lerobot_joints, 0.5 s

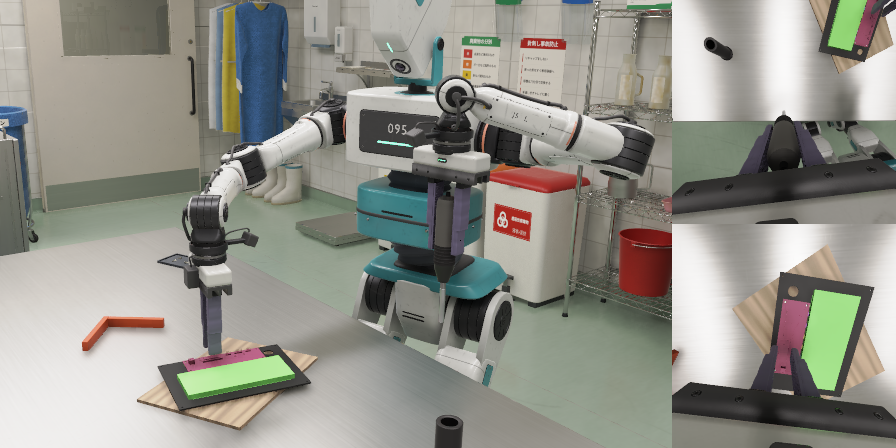R joints 76 8 -77 44 72 -87 -117, 609 -109 810, 0 0 -100, 47 88 0, 24. L joints 100 58 -78 113 103 -106 50, 400 262 1029, 0 0 -100, -14 -99 0, 38. Torso joints 339. Base. Camera 1488 824 1400, -78 -57 -27, -60 80 1
{"right_j1.pos": 75.6, "right_j2.pos": 7.8, "right_j3.pos": -77.2, "right_j4.pos": 43.6, "right_j5.pos": 72.4, "right_j6.pos": -87.0, "right_j7.pos": -117.2, "right_grip.pos": 19, "left_j1.pos": 99.6, "left_j2.pos": 57.7, "left_j3.pos": -77.8, "left_j4.pos": 112.9, "left_j5.pos": 103.0, "left_j6.pos": -106.4, "left_j7.pos": 49.7, "left_grip.pos": 30, "t1.pos": 339.1, "forward.pos": 0.0, "left.pos": 0.0, "turn_left.pos": 0.0}

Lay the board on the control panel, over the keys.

{"right_j1.pos": 78.6, "right_j2.pos": 8.9, "right_j3.pos": -78.9, "right_j4.pos": 45.7, "right_j5.pos": 75.5, "right_j6.pos": -88.7, "right_j7.pos": -116.0, "right_grip.pos": 19, "left_j1.pos": 100.0, "left_j2.pos": 57.6, "left_j3.pos": -77.5, "left_j4.pos": 112.7, "left_j5.pos": 103.3, "left_j6.pos": -106.8, "left_j7.pos": 49.8, "left_grip.pos": 22, "t1.pos": 336.8, "forward.pos": 0.0, "left.pos": -0.1, "turn_left.pos": 0.0}
